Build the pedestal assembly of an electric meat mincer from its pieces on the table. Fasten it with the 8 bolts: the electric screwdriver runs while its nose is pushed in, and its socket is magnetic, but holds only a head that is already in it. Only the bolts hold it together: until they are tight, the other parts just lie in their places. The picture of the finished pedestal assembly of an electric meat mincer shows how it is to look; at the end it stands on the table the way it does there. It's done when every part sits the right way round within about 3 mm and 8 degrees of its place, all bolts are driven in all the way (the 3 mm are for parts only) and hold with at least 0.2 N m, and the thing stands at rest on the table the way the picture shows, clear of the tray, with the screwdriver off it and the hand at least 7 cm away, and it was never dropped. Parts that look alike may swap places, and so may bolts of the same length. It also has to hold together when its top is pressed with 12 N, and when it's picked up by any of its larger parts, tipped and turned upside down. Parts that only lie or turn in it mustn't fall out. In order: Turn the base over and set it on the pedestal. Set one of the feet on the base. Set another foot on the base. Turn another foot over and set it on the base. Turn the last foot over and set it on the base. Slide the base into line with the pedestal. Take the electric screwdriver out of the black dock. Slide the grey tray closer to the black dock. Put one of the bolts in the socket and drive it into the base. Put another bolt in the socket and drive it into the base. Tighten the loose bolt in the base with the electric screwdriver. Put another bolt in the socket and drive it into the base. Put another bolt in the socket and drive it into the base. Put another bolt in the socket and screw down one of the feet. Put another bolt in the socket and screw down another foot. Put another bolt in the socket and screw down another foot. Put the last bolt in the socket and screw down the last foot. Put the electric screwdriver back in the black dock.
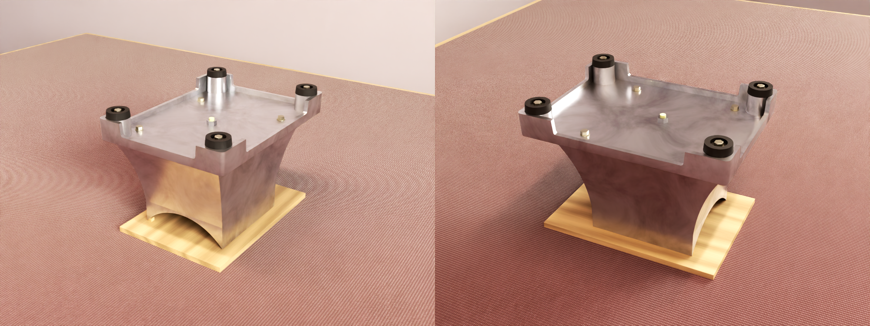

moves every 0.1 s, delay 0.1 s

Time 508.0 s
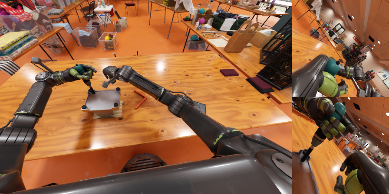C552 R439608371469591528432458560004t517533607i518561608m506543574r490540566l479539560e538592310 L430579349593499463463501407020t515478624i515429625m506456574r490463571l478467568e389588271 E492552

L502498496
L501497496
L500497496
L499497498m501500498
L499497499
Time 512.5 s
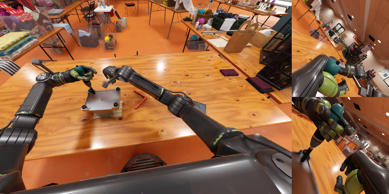C552 R439608371469591528432458560004t517533607i518561608m506543574r490540566l479539560e538592311 L430580349593501463463502407020t515478624i515429625m506456574r491463571l479467568e389589271 E492552

hold
L500503499
L500503499
Lm499500498l500493483
L501503499
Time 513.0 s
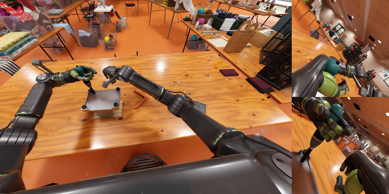C552 R439608371469591528432458560004t517533607i518561608m506543574r490540566l479539560e538592311 L429580349593500463463502407020t515478624i515429625m507456574r491463571l479466569e389589271 E492552

Lr499495489
hold
Lm500500499
hold
hold
